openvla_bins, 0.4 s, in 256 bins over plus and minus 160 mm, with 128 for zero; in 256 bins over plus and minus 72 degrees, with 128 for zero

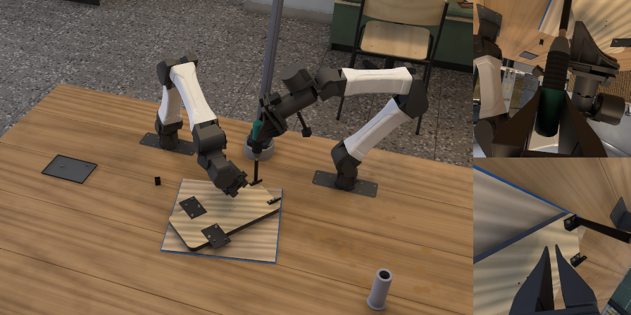R -2 75 1598, 52 52 68, 71 -70 -1, 10. L 64 -63 1539, -85 45 28, 10 64 -76, 30. Camera 1150, 1 -77 -64

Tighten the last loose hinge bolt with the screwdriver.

128 128 128 128 128 128 36 127 127 129 128 128 128 67
